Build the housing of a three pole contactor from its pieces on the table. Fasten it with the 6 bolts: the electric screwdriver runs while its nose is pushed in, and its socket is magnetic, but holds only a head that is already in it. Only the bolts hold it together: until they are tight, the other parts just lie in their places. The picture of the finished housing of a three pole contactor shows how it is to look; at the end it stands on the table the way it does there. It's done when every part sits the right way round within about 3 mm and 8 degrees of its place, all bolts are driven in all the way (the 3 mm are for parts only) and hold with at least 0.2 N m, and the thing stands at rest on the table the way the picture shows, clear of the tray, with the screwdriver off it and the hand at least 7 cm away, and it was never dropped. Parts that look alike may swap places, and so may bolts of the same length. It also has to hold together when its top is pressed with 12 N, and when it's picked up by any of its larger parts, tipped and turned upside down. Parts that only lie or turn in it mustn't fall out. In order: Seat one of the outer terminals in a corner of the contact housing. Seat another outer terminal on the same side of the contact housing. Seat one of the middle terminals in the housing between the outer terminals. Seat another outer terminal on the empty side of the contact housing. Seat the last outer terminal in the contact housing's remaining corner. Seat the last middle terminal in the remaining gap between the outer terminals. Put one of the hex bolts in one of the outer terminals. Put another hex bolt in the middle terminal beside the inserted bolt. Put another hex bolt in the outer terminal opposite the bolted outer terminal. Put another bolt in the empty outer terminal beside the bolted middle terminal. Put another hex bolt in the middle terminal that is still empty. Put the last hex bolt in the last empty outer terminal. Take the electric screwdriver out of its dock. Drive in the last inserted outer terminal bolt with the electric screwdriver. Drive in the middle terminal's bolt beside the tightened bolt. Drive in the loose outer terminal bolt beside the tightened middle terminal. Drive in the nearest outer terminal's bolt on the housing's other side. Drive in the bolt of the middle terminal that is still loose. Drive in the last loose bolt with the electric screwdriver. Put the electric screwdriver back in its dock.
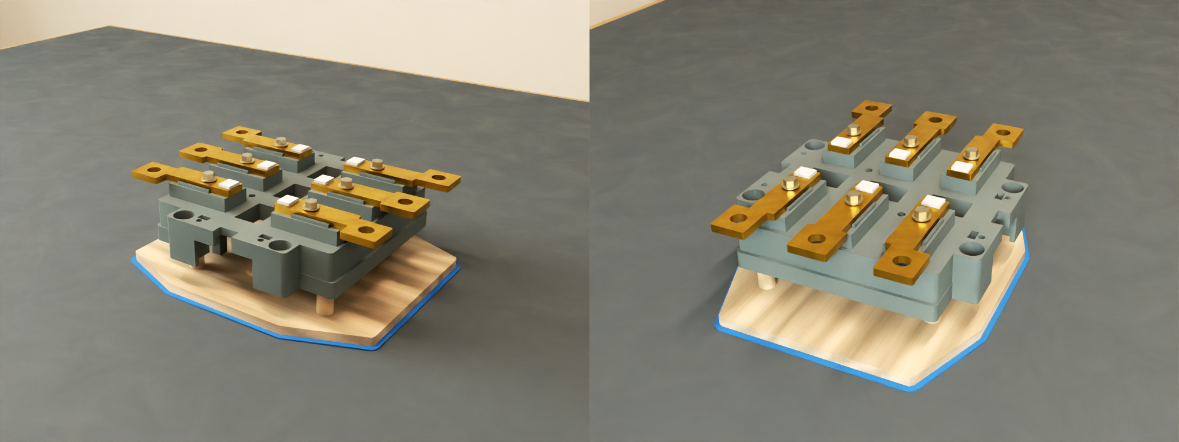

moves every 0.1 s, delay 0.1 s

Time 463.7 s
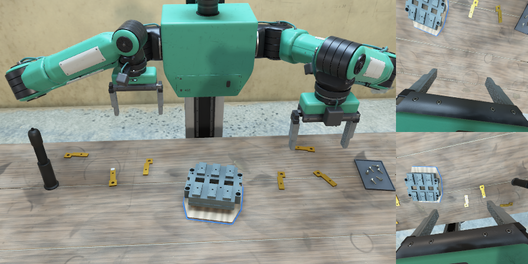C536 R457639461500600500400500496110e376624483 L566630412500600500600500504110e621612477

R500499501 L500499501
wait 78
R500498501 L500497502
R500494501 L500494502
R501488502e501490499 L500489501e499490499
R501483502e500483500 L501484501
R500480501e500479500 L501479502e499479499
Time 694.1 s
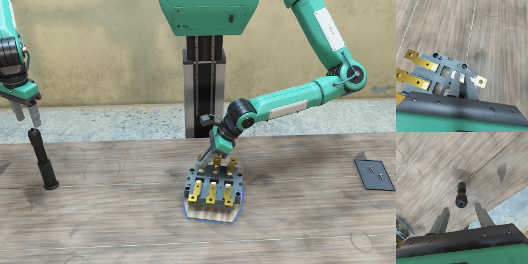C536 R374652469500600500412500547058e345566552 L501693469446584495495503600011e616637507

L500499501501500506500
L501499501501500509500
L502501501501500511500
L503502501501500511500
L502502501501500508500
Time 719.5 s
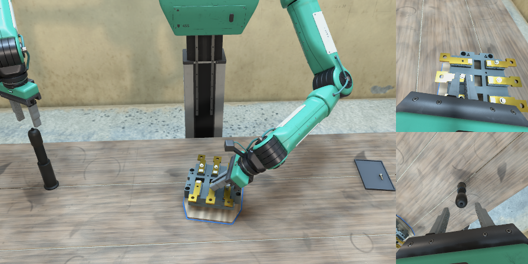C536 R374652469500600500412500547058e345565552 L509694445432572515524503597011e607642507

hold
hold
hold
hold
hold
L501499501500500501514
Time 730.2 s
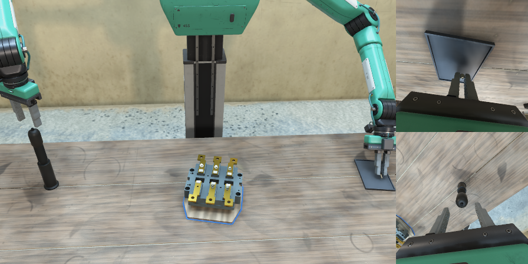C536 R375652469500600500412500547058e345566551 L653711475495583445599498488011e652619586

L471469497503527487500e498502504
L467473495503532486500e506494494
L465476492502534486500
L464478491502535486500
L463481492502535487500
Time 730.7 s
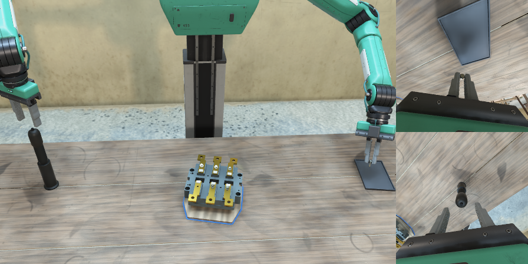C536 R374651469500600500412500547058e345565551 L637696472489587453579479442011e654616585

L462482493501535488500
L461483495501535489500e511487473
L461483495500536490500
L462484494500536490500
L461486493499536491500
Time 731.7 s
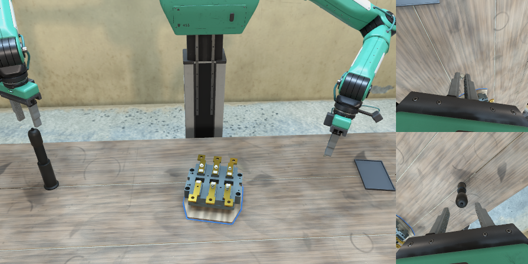C536 R374652469500600500412500547058e345565551 L596680465476594476457467416011e657615557

L459493493496537496500
L458492493496537497500
L457492493495537498500
L457493492495536499500
L458495492495536500500
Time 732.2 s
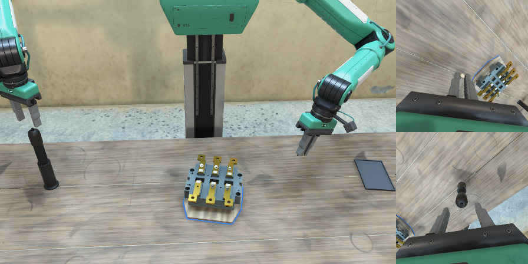C536 R374652469500600500412500547058e345565551 L576677461471595487415468458011e649624540

L459495493494537501500
L459495494493537502500
L459496494493537502500
L459497494493536503500
L459498493493536504500
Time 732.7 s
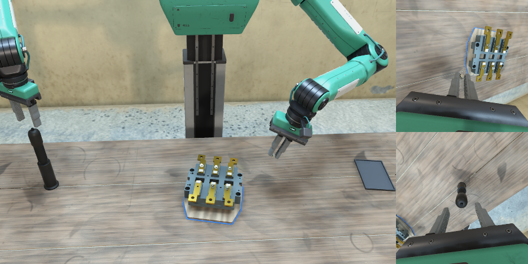C536 R374652469500600500412500547058e345565552 L552674457465594500411466529011e637629523

L459499493492536505500
L460500493492536506500
L460501493491536507500
L460502493491535508500
L460503492491535509500
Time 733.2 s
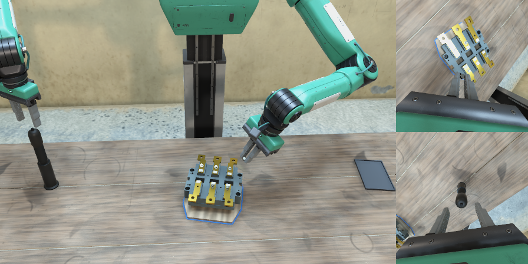C536 R374652469500600500412500547058e345565552 L530675453460591512451468581011e622631507

L459505492490535510500
L460508493490534511500
L461512494490533511500
L465515494490530511500
L471519495491526510500
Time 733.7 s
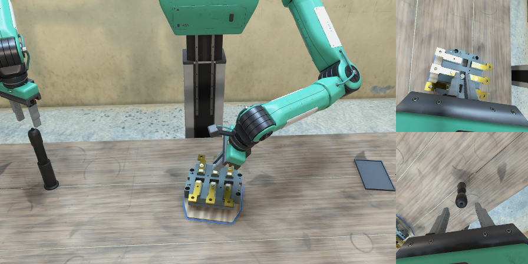C536 R374652469500600500412500547058e345565552 L509679449456586524514480597011e605632495

L479521496493519508500
L486521498496511504500e479508498
L492518500498505502500
L497512500
L500506500
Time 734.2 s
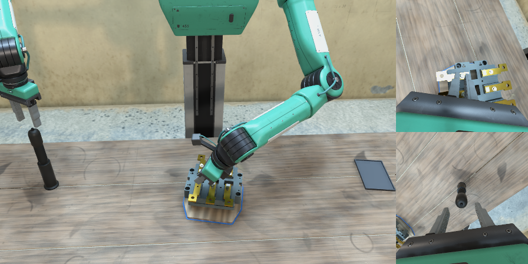C536 R374652469500600500412500547058e345565552 L498690447454584530544492589011e592635492

hold
L501500501
hold
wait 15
L501500502
L501502502
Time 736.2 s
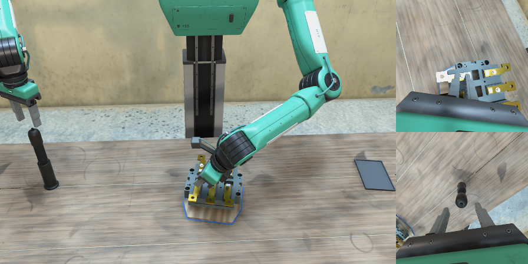C536 R374652469500600500412500547058e345565552 L498691446454584530544492589011e592636493

L501503502
L501503502
L500503502
hold
L501501501
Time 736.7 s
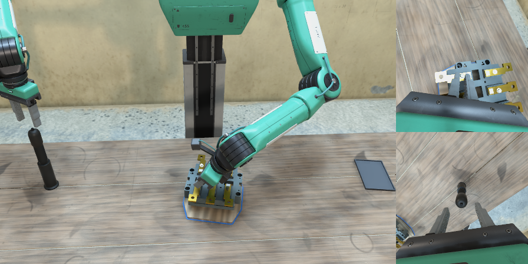C536 R374652469500600500412500547058e345565552 L497693447454584530544492589011e592636493

L500501501
L500500501
L499500501
L499500501
L499499501500500501500
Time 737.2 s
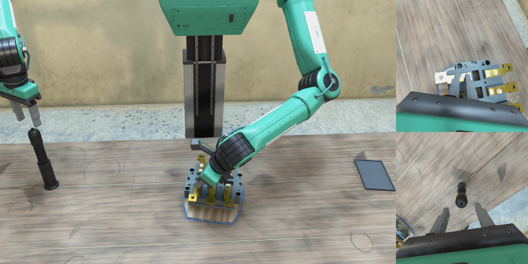C536 R374652469500600500412500547058e345565552 L497693447454584530544492589011e591636493

L499499501500500503500
L500499501500500506500
L501500501501500509500
L502500501502500511500
L502501501502500511500
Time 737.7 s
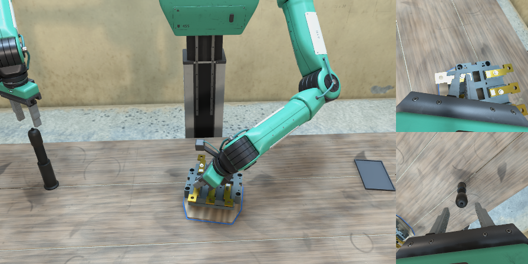C536 R374652469500600500412500547058e345565552 L497693447446579531545496589011e592638495

L502502501501500509500
L502501500500500506500
hold
L501500501
hold
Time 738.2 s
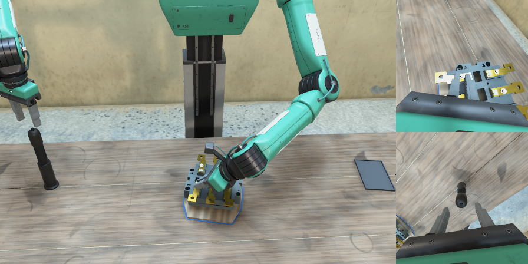C536 R374652469500600500412500547058e345565552 L498694447438572532545499589011e593640498

hold
Le507485487
hold
hold
hold
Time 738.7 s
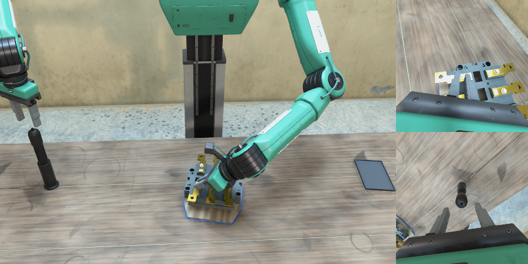C536 R374652469500600500412500547058e345565552 L498695447438572532545499589011e595637495

L501498501
hold
hold
hold
hold
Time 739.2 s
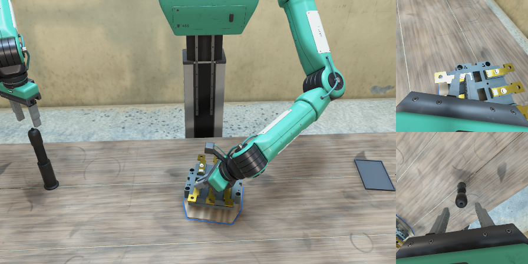C536 R374652469500600500412500547058e345565552 L498694447438572532545499589011e595637495

hold
hold
hold
hold
hold
hold
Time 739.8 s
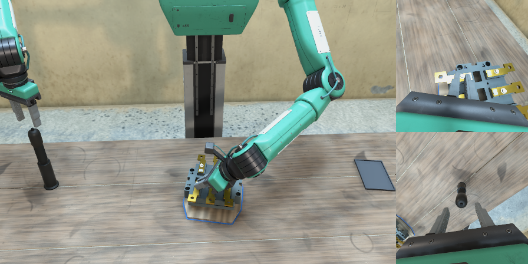C536 R374652469500600500412500547058e345565552 L498694447438572532545499589011e595637495

hold
hold
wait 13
Re500505500
Le498500499
Re500506500
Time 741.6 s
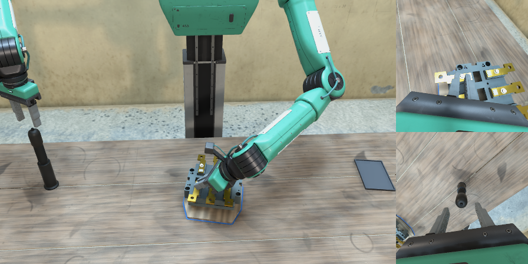C536 R374652469500600500412500547058e345566552 L498694447438572532545499589011e596637495

Le497497499
Re500507500
Le496495499
Re500509500
Le496495500
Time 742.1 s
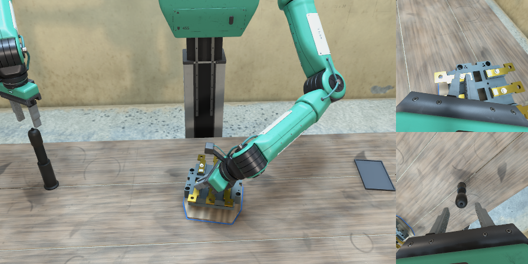C536 R374652469500600500412500547058e345567552 L498695447438572532545499589011e596638495

Re500510501
Le496495499
Re500510501
Le496494500
Re500510501
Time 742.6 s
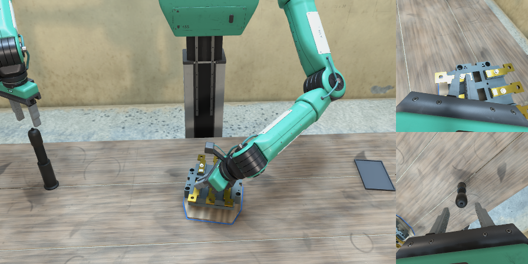C536 R374651469500600500412500547058e345568553 L497694447438572532545499589011e596637495

Le495494500
Re500512501
Le496494500
Re501513502
Le496494500
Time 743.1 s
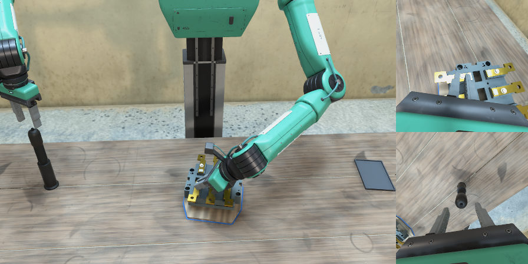C536 R374652469500600500412500547058e345570553 L498695447438572532545499589011e596638495

Re501511501
Le495494500
Re501507500
Le496494499
Re501506500
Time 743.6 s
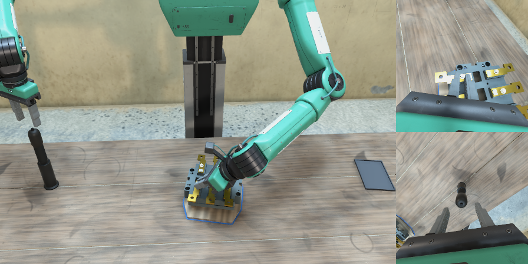C536 R374651468500600500412500547058e345571554 L497694447438572532545499589011e596637495

Le496495499
Re500505499
Le496496499
hold
hold
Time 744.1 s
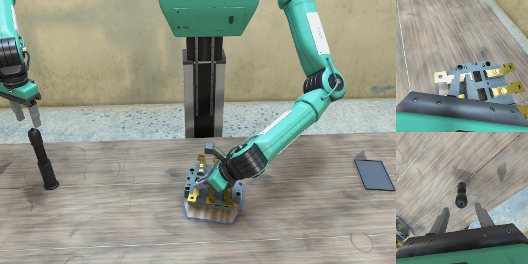C536 R374652469500600500412500547058e345573554 L498695447438572532545499589011e596638495

hold
hold
hold
hold
hold
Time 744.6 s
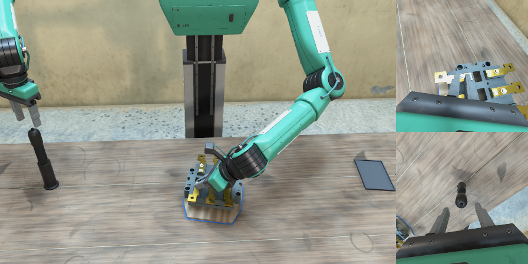C536 R374652469500600500412500547058e345571554 L498694447438572532545499589011e595637495

L501499501500500500514
L501499501500500500509
hold
R501501501 L502496501
R501505502 L503491500500500500516
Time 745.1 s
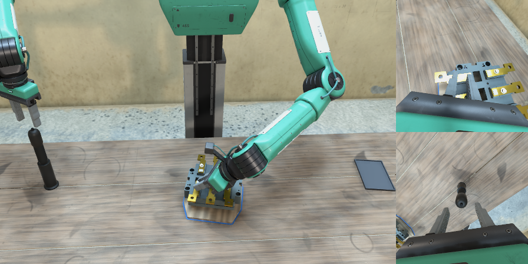C536 R374652469500600500412500547058e345571554 L498694447438572532545499589020e595636495

R502513503 L509481498
R503523503 L518470497
R503531502 L528465496
R502537501 L537465497
R501536501e502497476 L544469498
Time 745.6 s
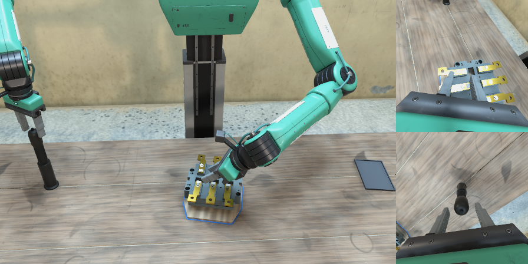C536 R375663469500600500412500547058e345569550 L506682445438572532545499589036e603632494

R501533502e503502480 L550475499
R501523502 L551481500e532487512
R501515502e502503489 L552485500
R501508501 L553488500e528486514
R501504502500499501460e500508499 L554492502
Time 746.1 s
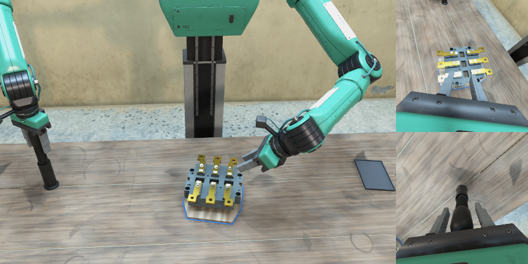C536 R375678469500600500412500547058e346568540 L532671444438572532545499589036e621626499

R501499500500499500460 L556489501e526482516
R500501503500500500460e500506501 L557495503
R500499501500500500465 L558492501e523481516
Re500506502 L557496504
L558493502e520482515
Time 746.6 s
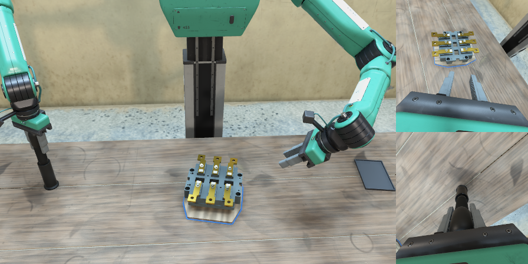C536 R375678469500600500411500546036e346569540 L561667444438572532545499589036e637620508

Re500506502 L558497503
L552495501e512484510
Re500505502 L541500503
L527497502e504491504
Re500506502 L513502504
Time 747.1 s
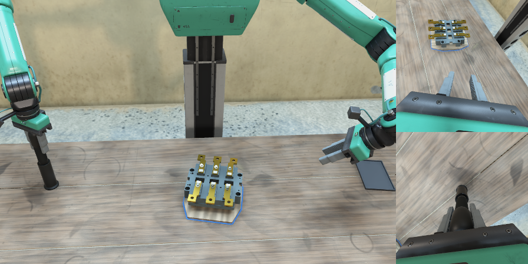C536 R375678469500600500411500546036e346568539 L587666444438572532545499589036e646613515

L504498501e499495499
Re500506503 L500502502
Le498496498
Re500505502 L500501502
Le498497498
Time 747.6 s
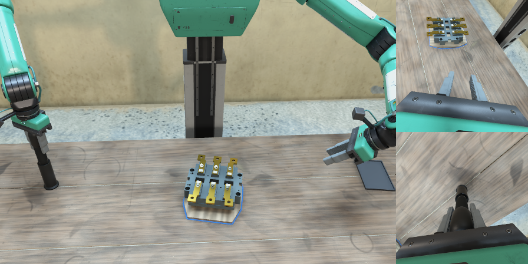C536 R375678469500600500411500546036e346569540 L589665445438572532545499589036e647612516

Re500504501
Le497497498
Re500504501
Le498498498
Re500505502
